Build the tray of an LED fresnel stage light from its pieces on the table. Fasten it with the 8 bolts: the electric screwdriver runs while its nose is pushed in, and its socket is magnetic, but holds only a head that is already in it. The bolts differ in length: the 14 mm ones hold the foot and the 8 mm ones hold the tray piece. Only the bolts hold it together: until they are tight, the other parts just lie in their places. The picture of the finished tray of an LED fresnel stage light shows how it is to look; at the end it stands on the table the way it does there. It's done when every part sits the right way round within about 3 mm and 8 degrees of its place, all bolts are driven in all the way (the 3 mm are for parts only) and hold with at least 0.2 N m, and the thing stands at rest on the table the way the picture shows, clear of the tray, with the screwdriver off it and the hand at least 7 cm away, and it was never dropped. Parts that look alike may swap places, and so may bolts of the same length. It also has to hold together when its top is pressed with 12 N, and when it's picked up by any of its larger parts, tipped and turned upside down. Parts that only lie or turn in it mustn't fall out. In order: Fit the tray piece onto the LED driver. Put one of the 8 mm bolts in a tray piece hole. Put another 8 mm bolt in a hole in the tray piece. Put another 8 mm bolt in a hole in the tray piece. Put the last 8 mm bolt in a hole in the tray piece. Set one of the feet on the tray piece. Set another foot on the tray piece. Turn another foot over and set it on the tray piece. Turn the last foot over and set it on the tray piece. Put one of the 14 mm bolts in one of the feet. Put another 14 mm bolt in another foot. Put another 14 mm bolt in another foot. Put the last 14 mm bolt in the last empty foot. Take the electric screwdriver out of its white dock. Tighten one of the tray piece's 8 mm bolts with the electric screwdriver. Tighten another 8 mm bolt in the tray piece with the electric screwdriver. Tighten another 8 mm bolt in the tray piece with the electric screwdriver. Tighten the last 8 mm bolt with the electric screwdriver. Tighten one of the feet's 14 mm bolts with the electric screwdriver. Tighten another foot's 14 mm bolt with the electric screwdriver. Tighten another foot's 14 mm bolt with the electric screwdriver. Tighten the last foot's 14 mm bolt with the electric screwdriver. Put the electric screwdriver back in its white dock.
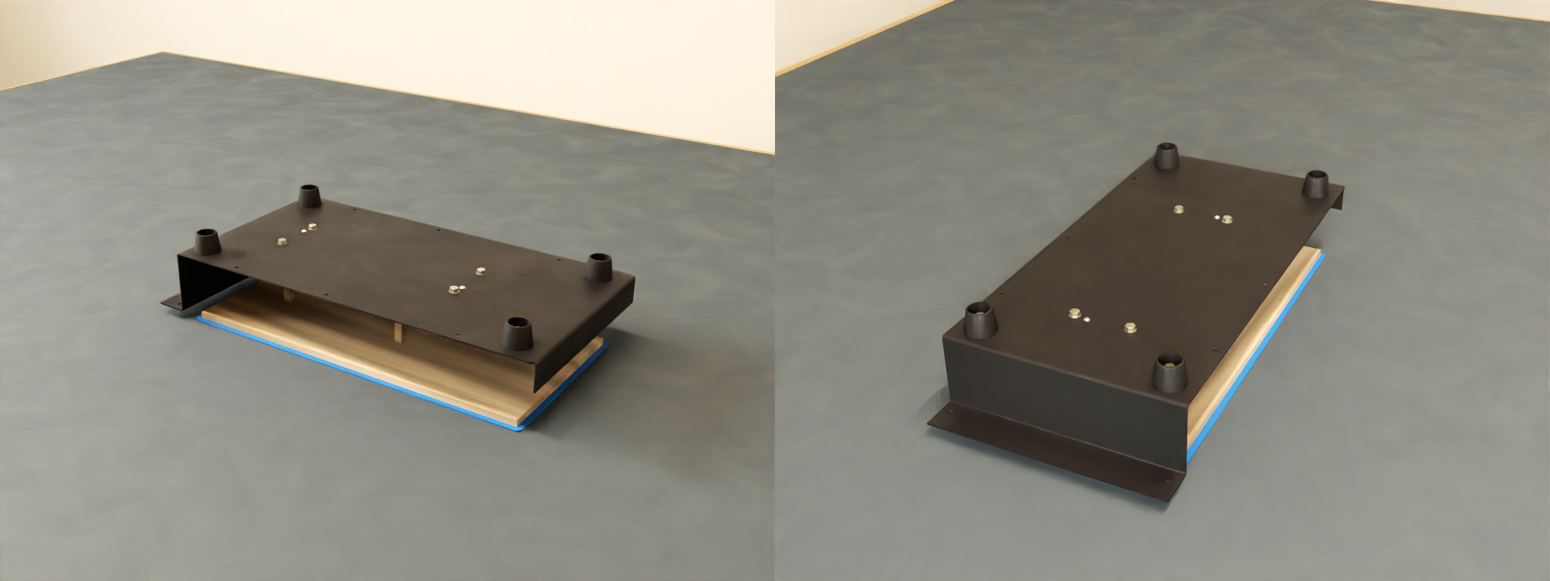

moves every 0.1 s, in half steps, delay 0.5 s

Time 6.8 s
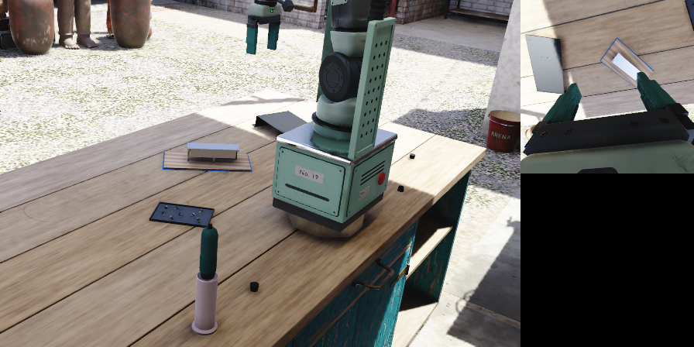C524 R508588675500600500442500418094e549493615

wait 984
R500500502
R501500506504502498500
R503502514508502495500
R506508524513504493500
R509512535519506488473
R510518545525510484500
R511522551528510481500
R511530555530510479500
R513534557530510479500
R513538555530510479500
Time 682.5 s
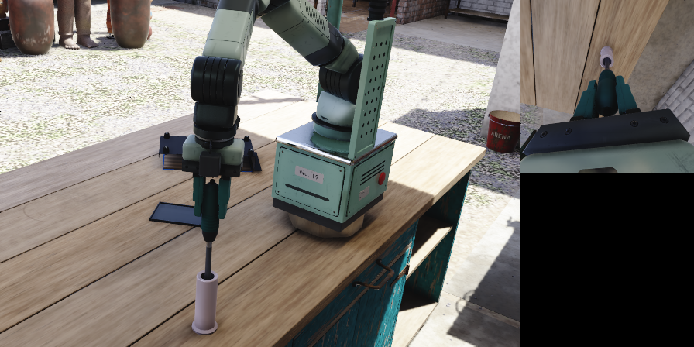C524 R488617474500600500600499491030e502530549

R487500598502520500500
R486502606502522500500
R488504604500520500500
R488506606500520500500
R486506608500522500500
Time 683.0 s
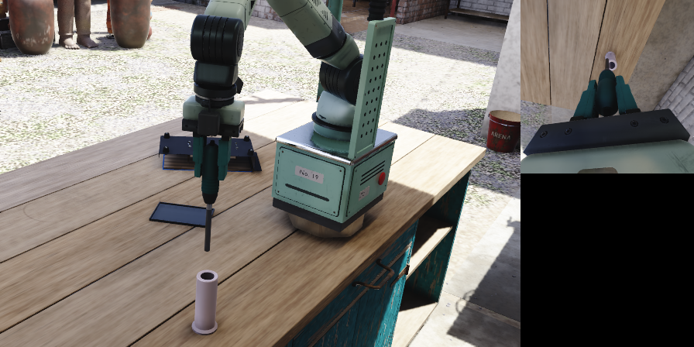C524 R486602484500600499599500483030e505521559

R486506608502522500500
R484508610502522500500
R484510608500520500500
R484510606500520500500
R484508608502522500500
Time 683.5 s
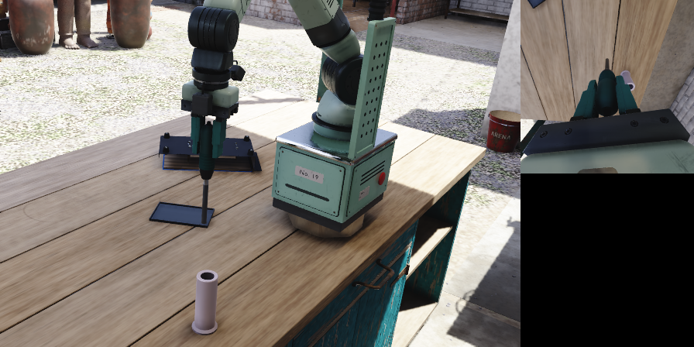C524 R482604513500600499593500464030e510508578

R484506606502522500500
R484506604500520500500
R486508604500520500500
R484508606502522500500
R484508602502520500500
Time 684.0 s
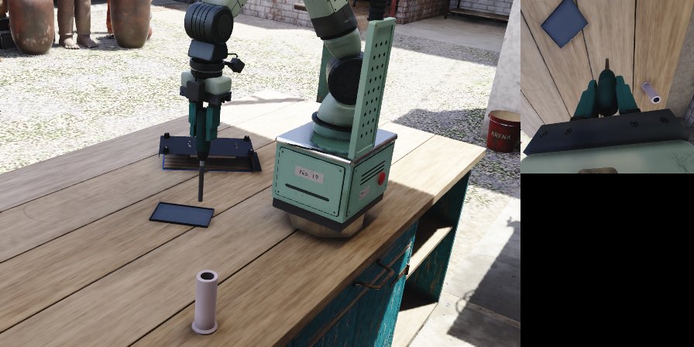C524 R478607542500600499584500446030e519501593

R484510608500520500500e512500539
R486508606500522500500
R488508606500522500500
R488508604502520500500
R488508606502520500500
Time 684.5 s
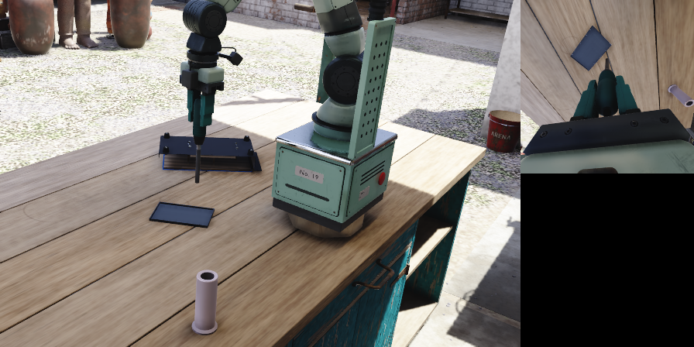C524 R473609571500600500572500430030e526497602

R488506608500522500500
R484504610500522500500
R484504608500522500500
R482506606502522500500
R482508602502520500500
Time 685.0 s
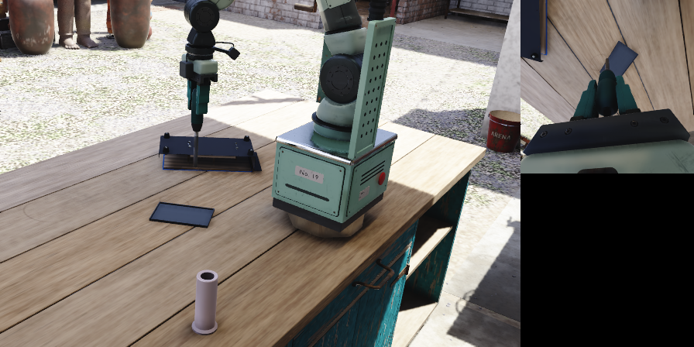C524 R470612597500600500558500419030e528498612

R486508602500520500500
R488508604500520500500
R486508604502520502500
R484508602502520502500
R482508604500522500500
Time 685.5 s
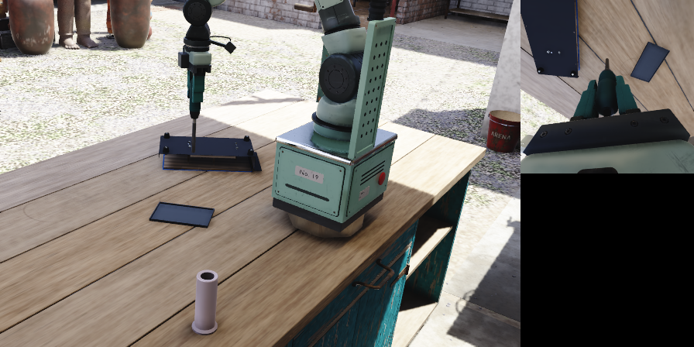C524 R465614629500600500539500408030e527501623

R483508598500520500500
R488508580500516500500
R491508557502512500500
R495508535
R498506518500504502500
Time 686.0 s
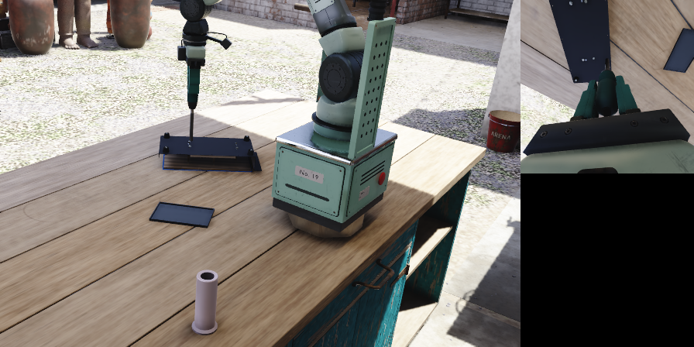C524 R461617658500600500520500402030e524508636

hold
R500498502500500500500
hold
hold
hold
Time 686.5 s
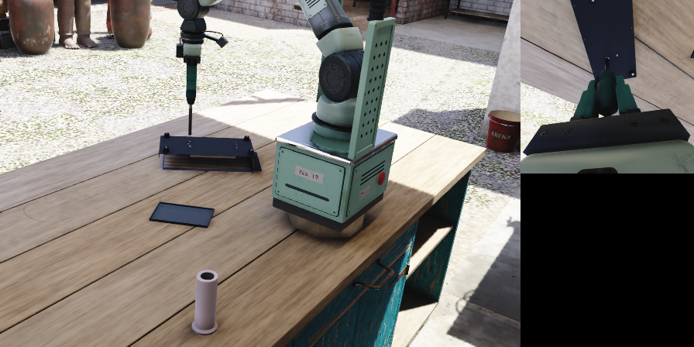C524 R458619675500600500509500400030e520516645

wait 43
R498502498
R498506498
R498512500
R500516500
R500516500
R500512500
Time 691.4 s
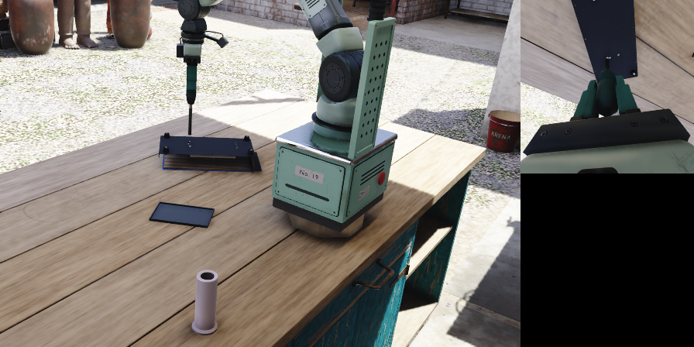C524 R458619675500600500508500400030e520516646

R500506500
R500504502
R500504502
hold
R502502500
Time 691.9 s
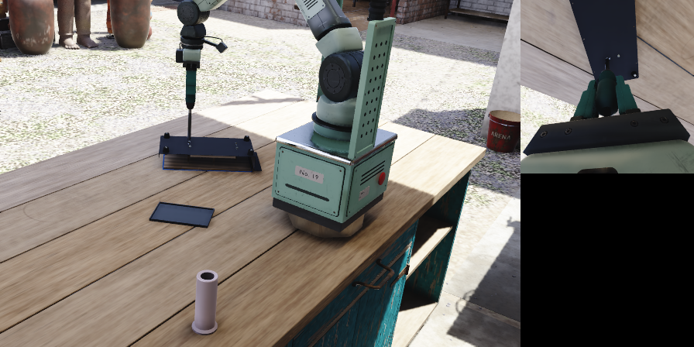C524 R458623675500600500508500400030e519518646

hold
R500504500
R500506500
R500510500
R500510500
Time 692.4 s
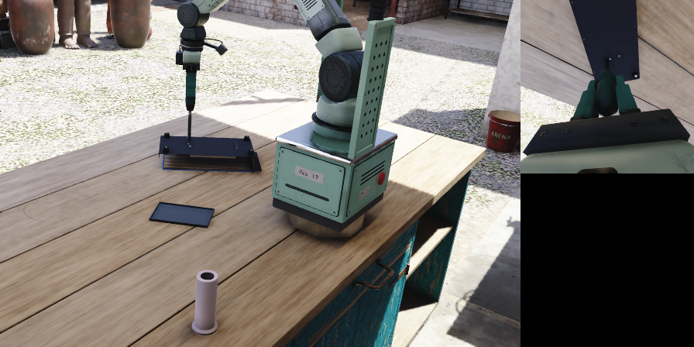C524 R458625675500600500508500400030e518518647

R500510498
hold
R502508498
R502508500
hold
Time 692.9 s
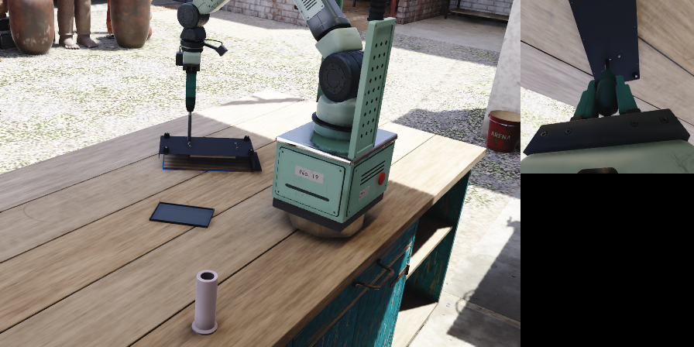C524 R458625675500600500508500400030e518519647

R502508500
R502508500
hold
R500508500
hold
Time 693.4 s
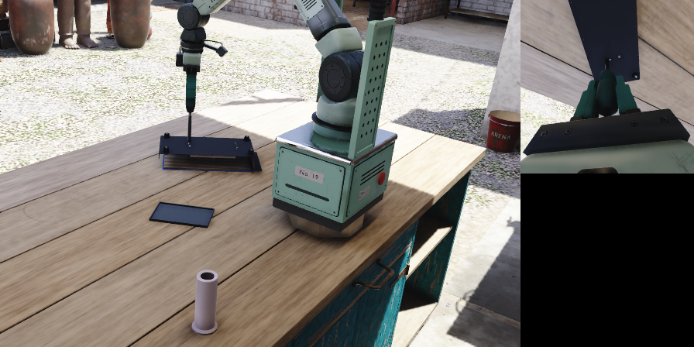C524 R458626675500600500508500400030e518519647

hold
R502508500
hold
R502508500
hold
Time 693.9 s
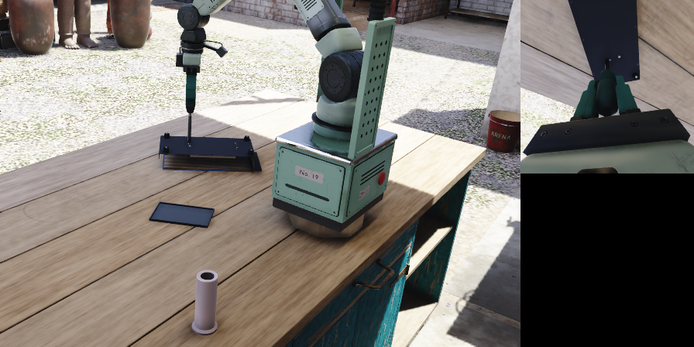C524 R458626675500600500508500400030e518519647

R500508500
hold
R500508500
hold
hold
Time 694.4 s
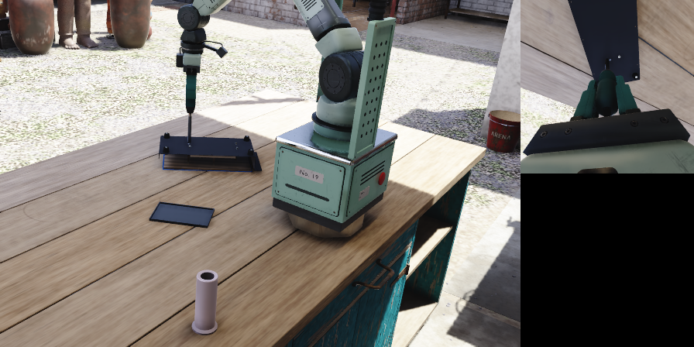C524 R458626675500600500508500400030e518519647

hold
hold
hold
hold
hold
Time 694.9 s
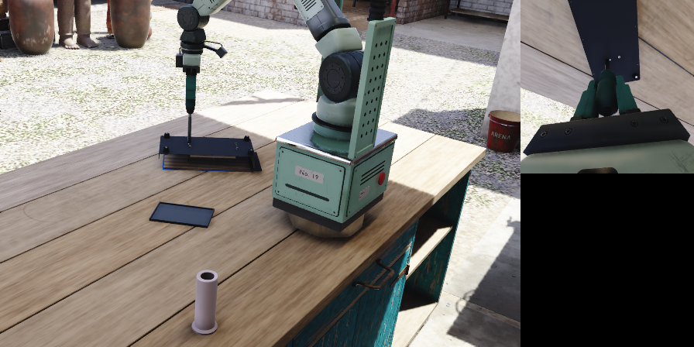C524 R458627675500600500508500400030e518519648

hold
hold
hold
hold
hold
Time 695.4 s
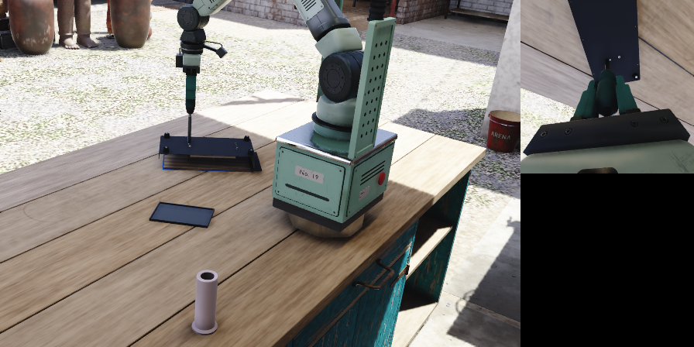C524 R458627675500600500508500400030e518519648

hold
hold
hold
hold
hold
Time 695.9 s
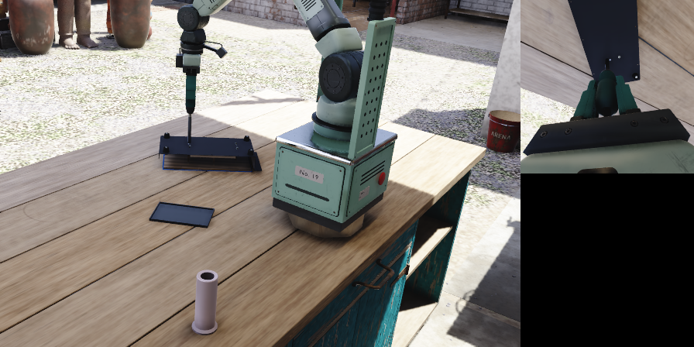C524 R458627675500600500508500400030e518519648

hold
hold
hold
hold
hold
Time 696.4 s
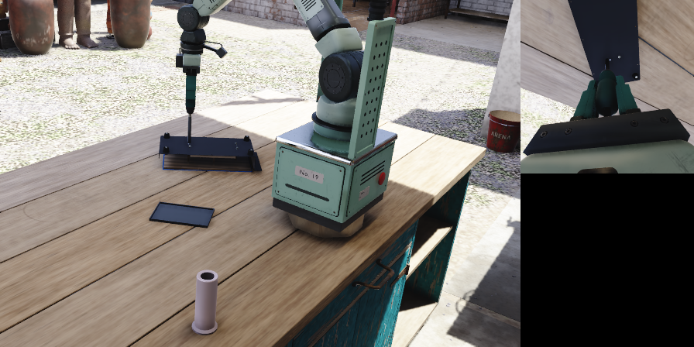C524 R458627675500600500508500400030e518519648

hold
hold
hold
hold
hold
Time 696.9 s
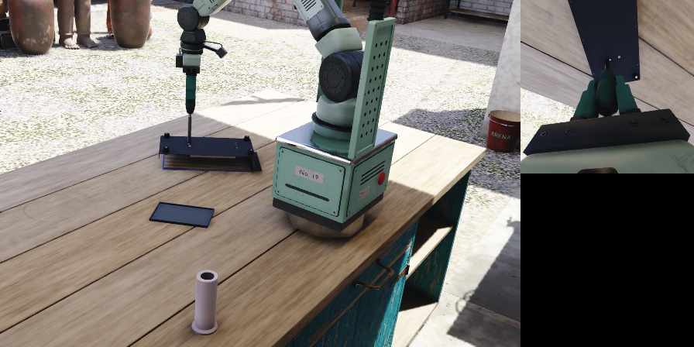C524 R458627675500600500508500400030e518519648

hold
hold
hold
hold
hold
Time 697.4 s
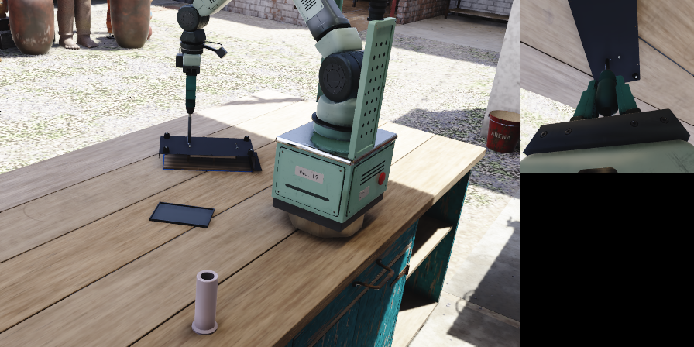C524 R458627675500600500508500400030e518519648

hold
hold
hold
hold
hold
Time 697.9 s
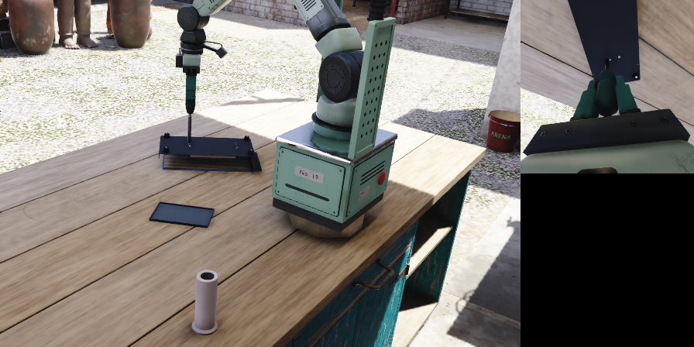C524 R458627675500600500508500400030e518519648

hold
hold
hold
hold
hold
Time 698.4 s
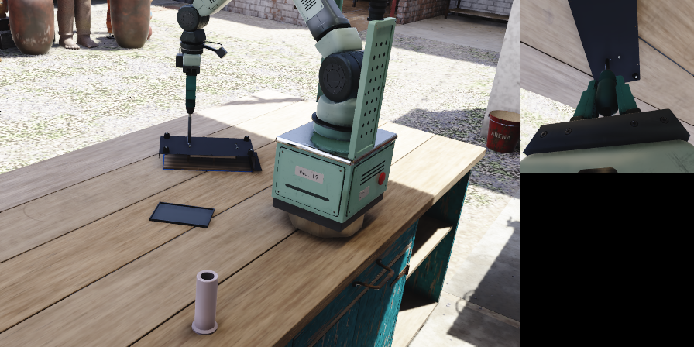C524 R458627675500600500508500400030e518519648

hold
hold
hold
hold
hold
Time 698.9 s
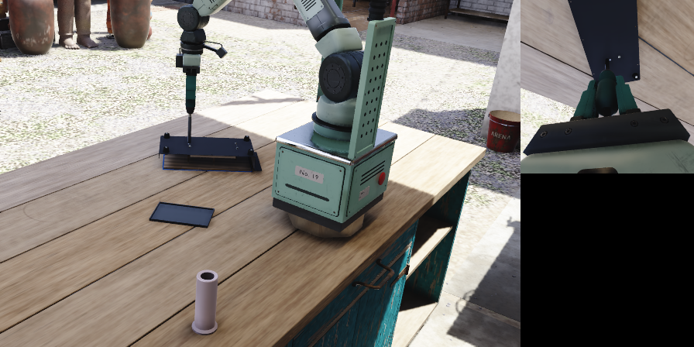C524 R458627675500600500508500400030e518519648

hold
hold
hold
hold
hold
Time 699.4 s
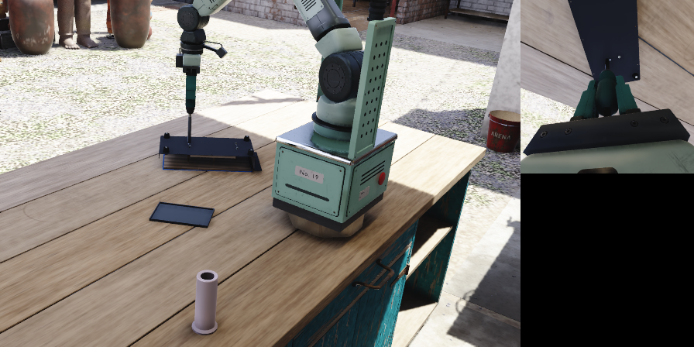C524 R458627675500600500508500400030e518519648

hold
hold
hold
hold
hold
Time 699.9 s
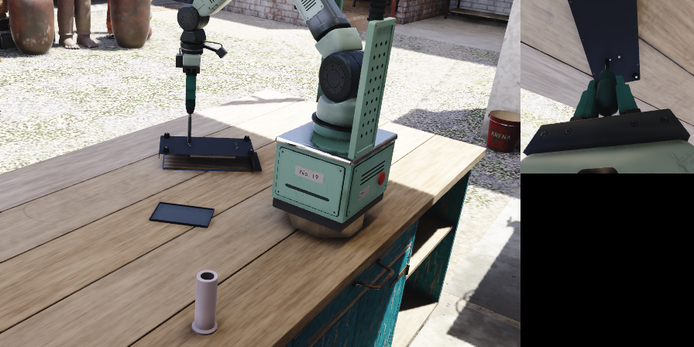C524 R458627675500600500508500400030e518519648

hold
hold
hold
hold
hold
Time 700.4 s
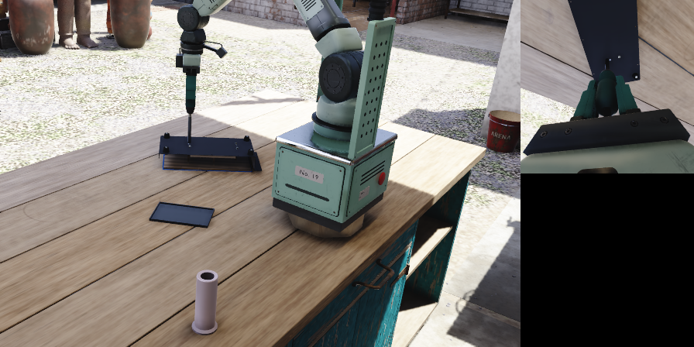C524 R458627675500600500508500400030e518519648

hold
hold
hold
hold
hold
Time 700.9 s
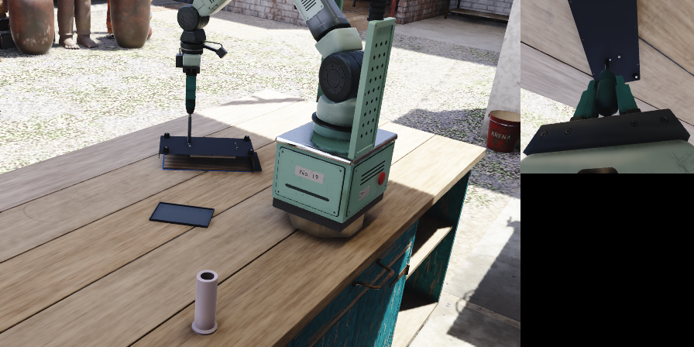C524 R458627675500600500508500400030e518519648

hold
hold
hold
R502504500
R502498500
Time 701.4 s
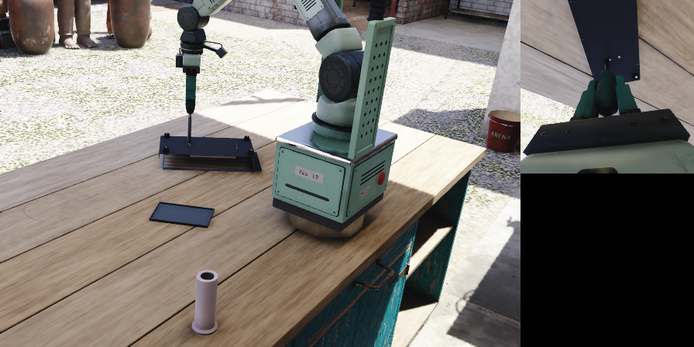C524 R458627675500600500508500400030e518519648

R502490498500498500500
R502482496500496500500
R501472494500490498500
R501474490500484500500
R502478484500474500500e516488498
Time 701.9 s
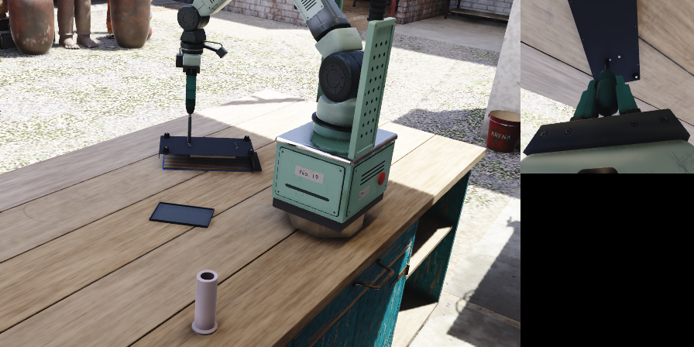C524 R458626675500600500508500400030e518519648

R504484480500468500500
R504486476500464500500
R506490475500464500500
R504492478500468500500
R502496484500474500500
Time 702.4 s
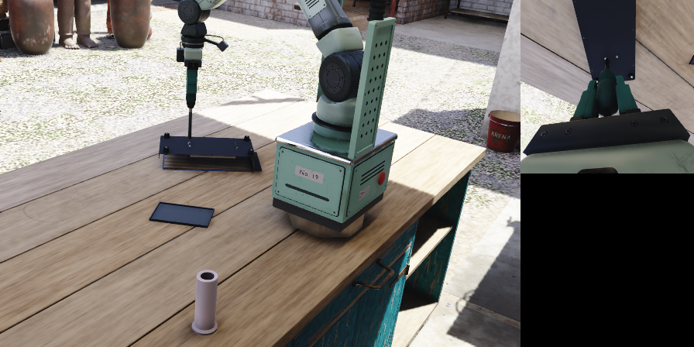C524 R459621673500600500518500402030e520516646

R501500488500482500500
R501502494500490500500
hold
hold
R500498498
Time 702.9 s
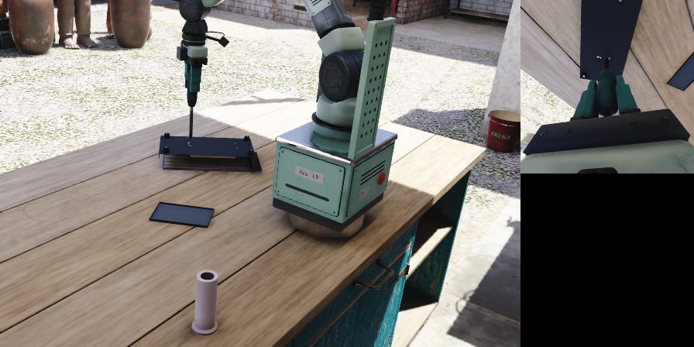C524 R460619668500600500545500411030e523514645

hold
R500498500
hold
hold
hold
hold
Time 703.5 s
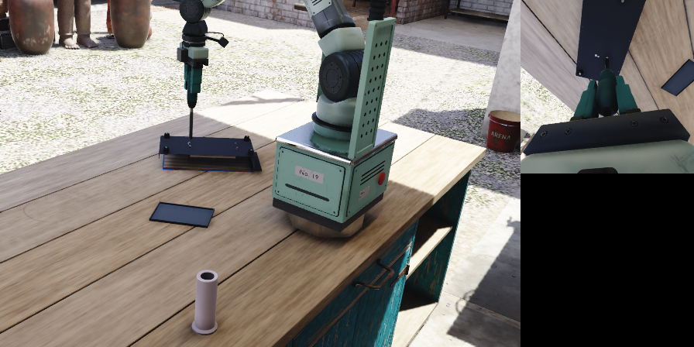C524 R460619666500600500553500415030e524513645

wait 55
R500500500
R500504500
R500510500
R500516500
R500518500
R500514500
R498510500
R500506498
R500504498
R500502500
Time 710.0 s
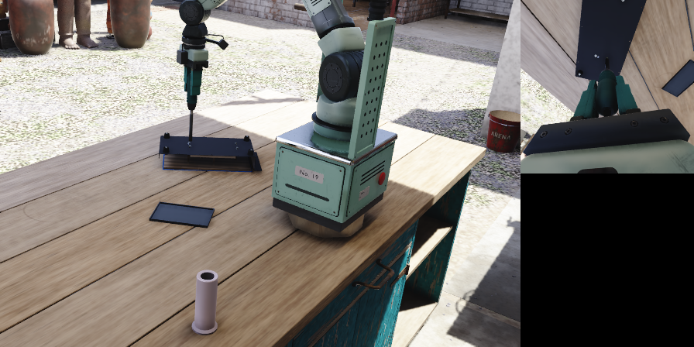C524 R460621666500600500553500415030e523514646

R498502502
R496500500
hold
R496500500
hold
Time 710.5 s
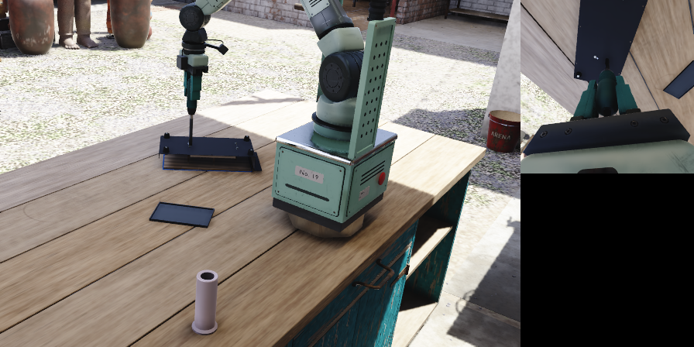C524 R460624666500600500553500415030e522516646

R496500500
R496500500
R496500500
R496500500
hold
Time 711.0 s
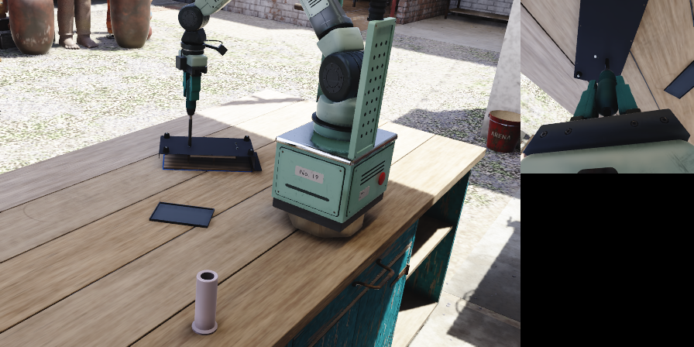C524 R459625666500600500553500415030e521516647

hold
R502502500
R506500501
R506500499
hold
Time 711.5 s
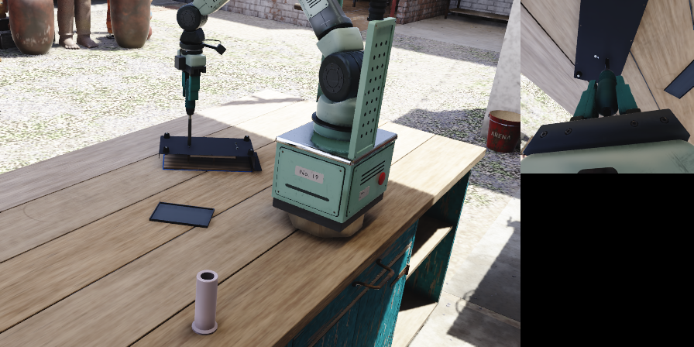C524 R459625666501600500553500415030e520517647

hold
R500500500
hold
hold
hold
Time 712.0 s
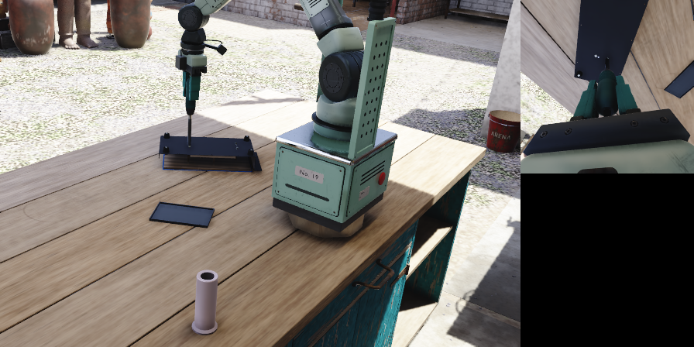C524 R459625666500600500553500415030e521516647

hold
hold
hold
hold
hold
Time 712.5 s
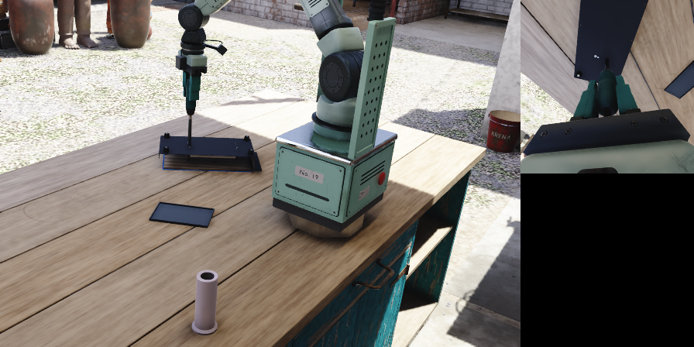C524 R459625666500600500553500415030e521516647

hold
hold
hold
hold
hold
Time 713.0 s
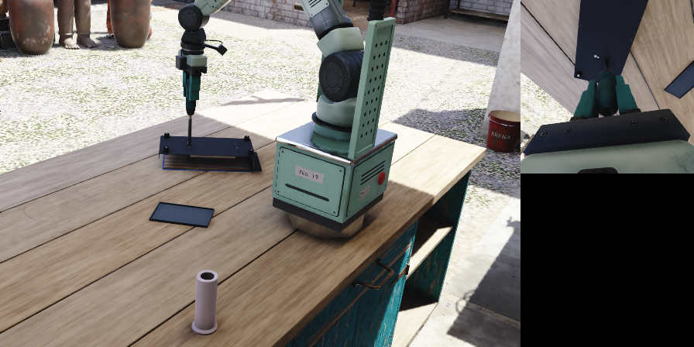C524 R459625666500600500553500415030e521516647

hold
hold
hold
hold
hold
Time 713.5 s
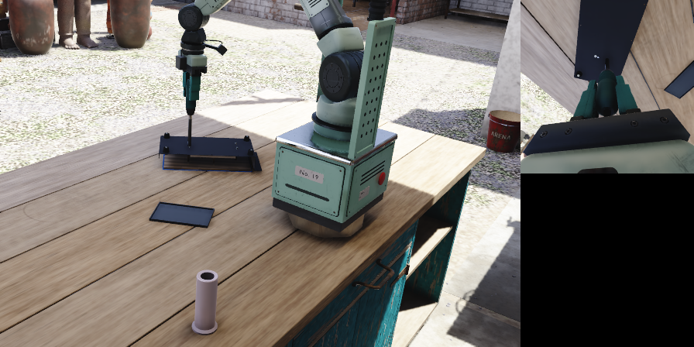C524 R459625666500600500553500415030e521516647

hold
R500504500
R500508502
R500510502
R502510502
